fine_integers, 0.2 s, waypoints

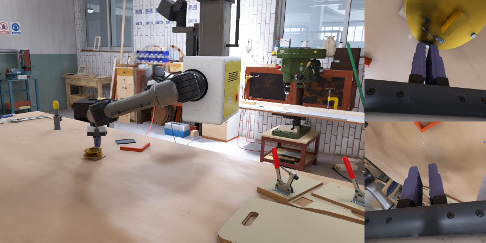R 489 -324 265, -7 59 -80, -34 -77 -54, 14. L 618 47 62, 1 0 -100, 89 46 0, 5. Base. Camera -440 1363 557, 39 -90 -22, -92 -40 1
48932,-32388,26531,-24810,4103,2355,1352,61766,4691,6163,16225,26832,8,490,0,0,0

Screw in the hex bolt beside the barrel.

48925,-32360,26560,-24808,4103,2356,1352,61056,4637,6210,21935,22412,-5,578,0,-1,0
